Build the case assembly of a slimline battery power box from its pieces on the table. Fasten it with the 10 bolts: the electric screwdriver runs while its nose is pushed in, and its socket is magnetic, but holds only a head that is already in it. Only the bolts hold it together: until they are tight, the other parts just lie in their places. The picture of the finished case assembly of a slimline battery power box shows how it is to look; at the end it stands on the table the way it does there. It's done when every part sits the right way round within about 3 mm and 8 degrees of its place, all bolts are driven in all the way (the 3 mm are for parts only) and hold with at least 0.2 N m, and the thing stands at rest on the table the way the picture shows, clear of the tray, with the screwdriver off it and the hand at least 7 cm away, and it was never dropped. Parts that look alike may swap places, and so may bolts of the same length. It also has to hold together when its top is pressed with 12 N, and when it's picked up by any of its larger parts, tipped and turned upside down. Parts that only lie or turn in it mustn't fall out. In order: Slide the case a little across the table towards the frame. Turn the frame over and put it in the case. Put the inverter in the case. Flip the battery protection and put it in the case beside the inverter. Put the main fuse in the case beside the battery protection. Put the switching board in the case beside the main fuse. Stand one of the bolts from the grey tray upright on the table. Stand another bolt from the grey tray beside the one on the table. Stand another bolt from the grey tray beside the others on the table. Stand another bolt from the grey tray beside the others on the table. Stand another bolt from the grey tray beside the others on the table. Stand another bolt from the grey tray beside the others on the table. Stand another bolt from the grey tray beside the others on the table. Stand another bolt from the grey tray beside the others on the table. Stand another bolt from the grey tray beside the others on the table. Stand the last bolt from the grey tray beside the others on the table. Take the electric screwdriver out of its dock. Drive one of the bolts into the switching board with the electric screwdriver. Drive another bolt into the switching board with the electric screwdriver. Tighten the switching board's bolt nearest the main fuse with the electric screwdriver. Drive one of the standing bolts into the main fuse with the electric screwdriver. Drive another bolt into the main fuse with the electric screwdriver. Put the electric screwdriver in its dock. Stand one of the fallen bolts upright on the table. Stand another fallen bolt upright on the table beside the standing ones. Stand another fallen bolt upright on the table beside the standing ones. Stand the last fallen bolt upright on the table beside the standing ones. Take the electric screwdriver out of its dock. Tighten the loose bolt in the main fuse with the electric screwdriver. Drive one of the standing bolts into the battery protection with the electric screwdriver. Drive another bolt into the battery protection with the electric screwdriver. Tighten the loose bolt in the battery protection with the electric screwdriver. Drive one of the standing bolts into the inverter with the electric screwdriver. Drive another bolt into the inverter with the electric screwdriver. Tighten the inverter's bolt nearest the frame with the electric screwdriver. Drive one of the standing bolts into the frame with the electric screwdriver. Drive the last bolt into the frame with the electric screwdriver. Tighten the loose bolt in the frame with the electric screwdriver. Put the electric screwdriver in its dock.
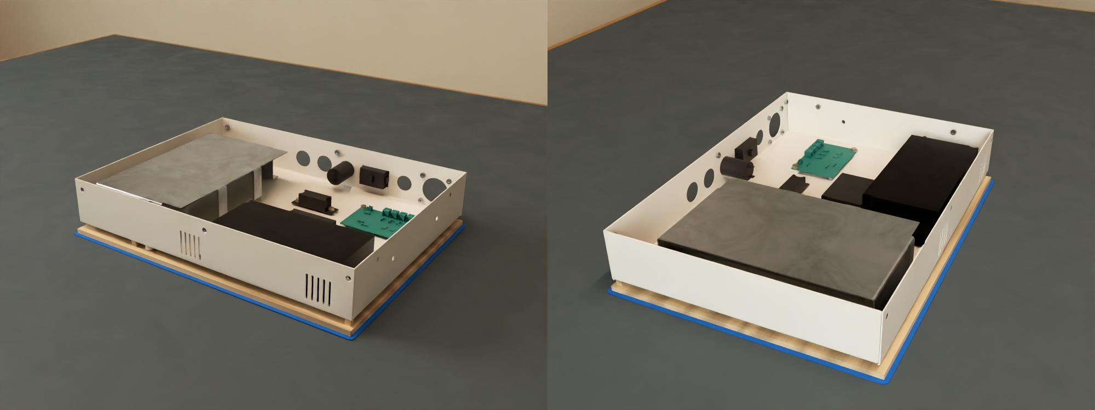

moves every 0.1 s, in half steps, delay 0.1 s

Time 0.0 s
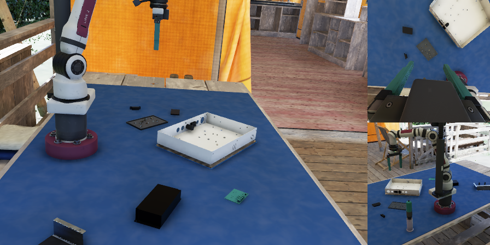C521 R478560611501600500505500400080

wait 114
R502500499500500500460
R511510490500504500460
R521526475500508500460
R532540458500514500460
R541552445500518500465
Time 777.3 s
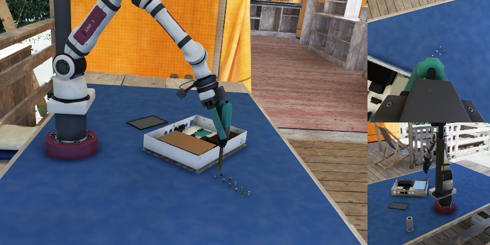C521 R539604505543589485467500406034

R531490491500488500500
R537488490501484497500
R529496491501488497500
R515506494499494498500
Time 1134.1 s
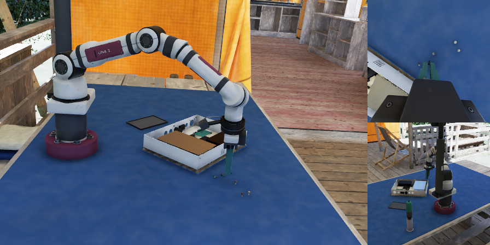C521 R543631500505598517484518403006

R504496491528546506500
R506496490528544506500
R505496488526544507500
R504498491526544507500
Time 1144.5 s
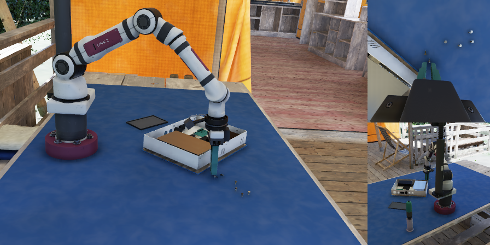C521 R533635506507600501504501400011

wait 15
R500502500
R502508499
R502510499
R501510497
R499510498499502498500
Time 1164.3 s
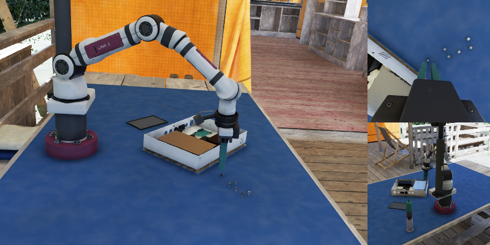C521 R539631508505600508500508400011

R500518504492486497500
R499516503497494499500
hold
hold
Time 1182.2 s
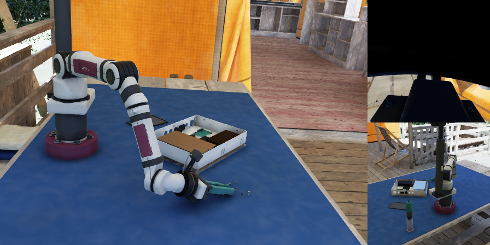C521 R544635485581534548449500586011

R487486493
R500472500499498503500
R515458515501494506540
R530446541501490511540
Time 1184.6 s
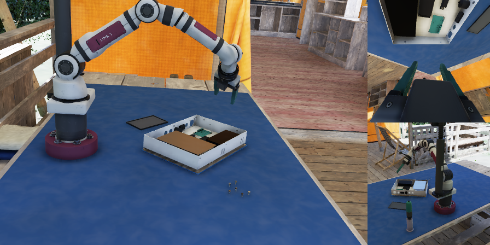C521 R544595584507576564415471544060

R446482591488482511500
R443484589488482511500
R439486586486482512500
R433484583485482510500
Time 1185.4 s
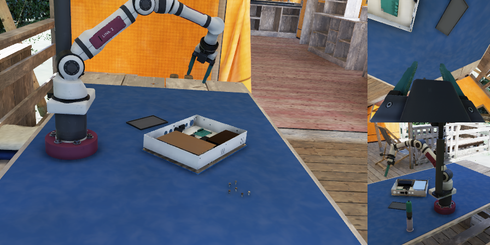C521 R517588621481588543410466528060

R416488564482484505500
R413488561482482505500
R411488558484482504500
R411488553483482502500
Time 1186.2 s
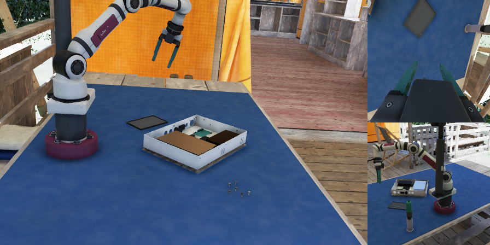C521 R479582646471595510406470515060

R398490529483482498500
R398492521482482496500
R399494514482482496500
R398496508483482493500
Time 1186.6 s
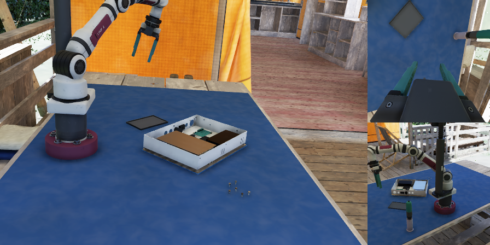C521 R454580653475596491403476505060

R395496503483482493500
R396496500484482490500
R398498495484482490500
R399502487484482490500
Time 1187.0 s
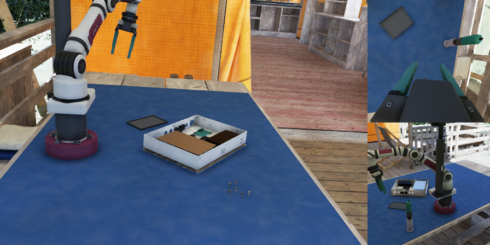C521 R434579654484596477402482495060

R401504479485482488500
R403508469486482487500
R408514462486482487500
R413524455488484486500
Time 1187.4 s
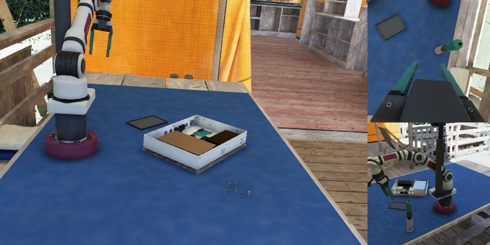C521 R412580649498594465402491483060

R420534450490484485500
R437544449492486489500
R458546454494490492500
R482538469
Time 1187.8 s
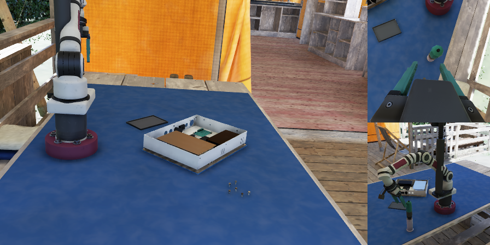C521 R394589638514590459405501470060

R496528484
R501514493
R501504497500500500500
hold
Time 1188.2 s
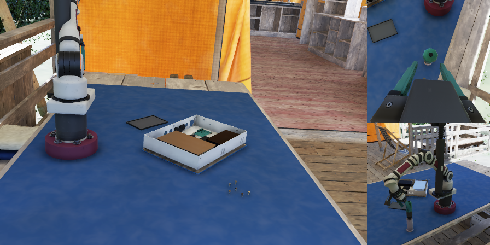C521 R393594634516589458405502469060

hold
hold
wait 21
R500502500500502500500
R502514495500512500500
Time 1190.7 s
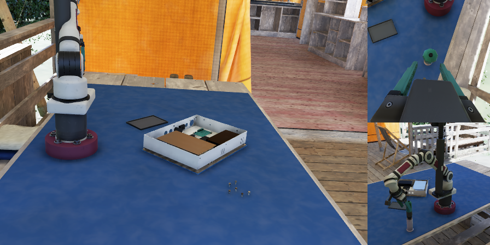C521 R393594634516589458405502469060

R505528488500522500500
R507536483500528500500
R506538481500530500500
R505542479500522500500
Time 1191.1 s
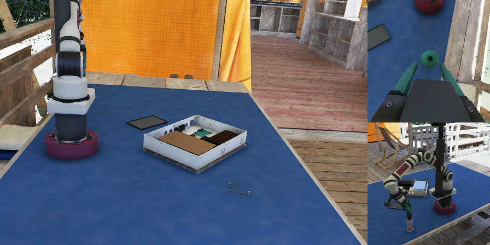C521 R394600631508589456401502486060

R505544479501512502500
R502536483
R499522489
R499510494
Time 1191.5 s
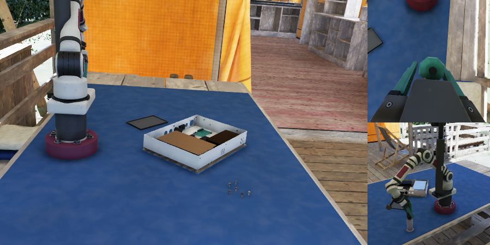C521 R394609627504589455400501494060

hold
hold
hold
R500500500500500500460
R500500500500500500460
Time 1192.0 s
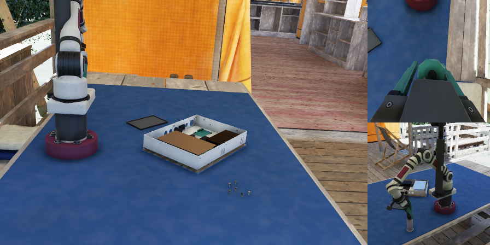C521 R394609627504589455400501494060

R500500500500500500460
R500500500500500500460
R498500501500500500466
hold
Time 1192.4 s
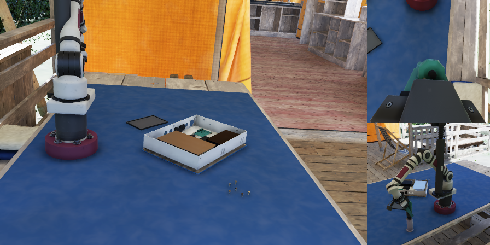C521 R395609627505589455400502494034

hold
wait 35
R498494501
R498480501
R500466500
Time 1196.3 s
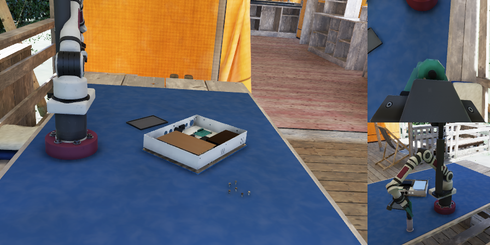C521 R394609627505589455400502494034

R500454500
R498446501
R498442501
R498440501
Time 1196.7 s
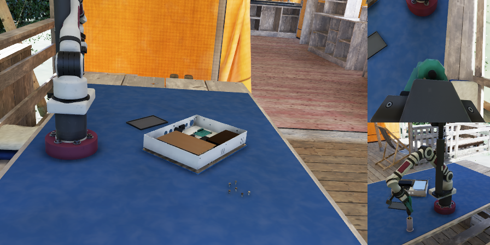C521 R394598627504590456400502494034

R498436501
R510442502499496503500
R530454505500490509500
R556470507502482517500
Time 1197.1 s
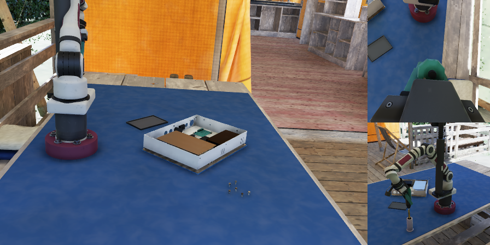C521 R396586627503590456400500492034

R581482508506474524500
R594490507510468528500
R599496509513464529500
R601502508515464528500
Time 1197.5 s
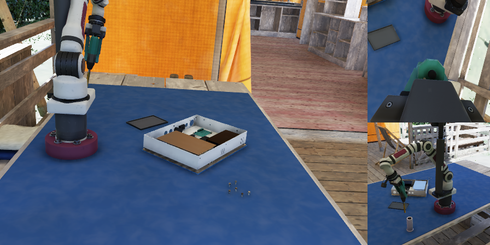C521 R416582629492592462408479468034

R602504505517464527500
R603506503519462524500
R604512500523462522500
R604516496525462521500
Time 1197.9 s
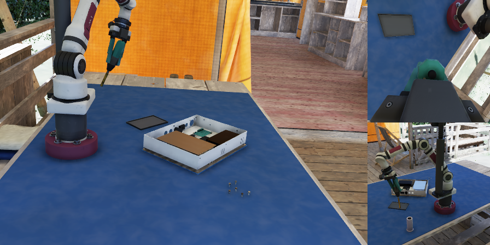C521 R436583629483594470424468444034

R604514491526462520500
R602514487529460516500
R600518484532460513500
R599518482534460509500
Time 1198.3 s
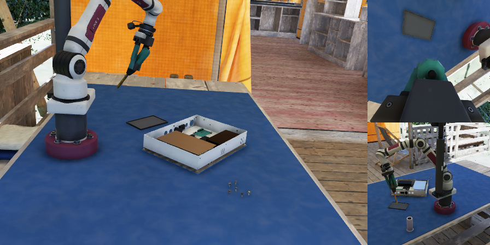C521 R460587626474595485453474416034

R597514479537460506500
R594512473537460501500
R593510467537460497500
R588506461536460490500
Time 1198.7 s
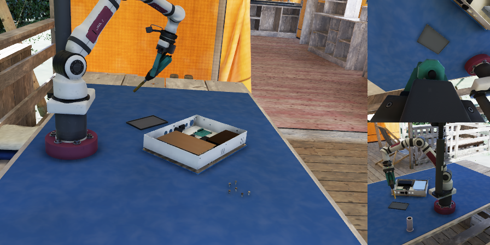C521 R478590621471596501478495403034

R583502457536460486500
R578500450534460482500
R572496444530460480500
R566494436527460474500
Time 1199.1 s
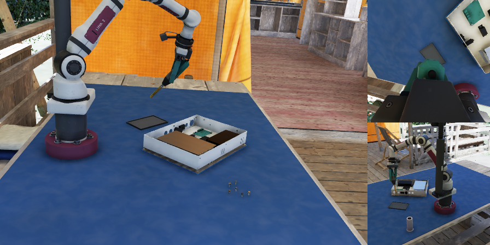C521 R496591611477595519509522403034

R559494431525462469500
R549494429521464467500
R540494425516464462500
R533496424511464460500
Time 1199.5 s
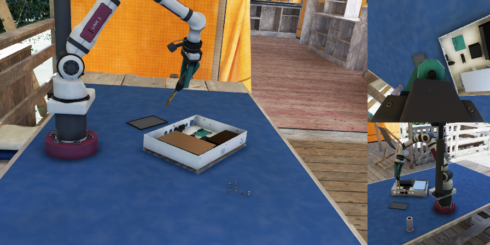C521 R508591596491594533543533416034

R527500423506466461500
R519506420501468459500
R510512420496470457500
R505520427491474462500
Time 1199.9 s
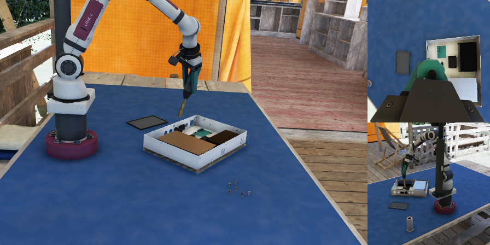C521 R514592579511592538571519432034

R502530438489478470500
R498534458490486480500
R499530480494494492500
R498520496
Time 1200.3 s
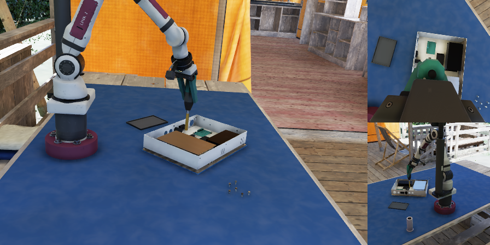C521 R514598568524590535582500443034

R498508501500500500500
hold
hold
hold
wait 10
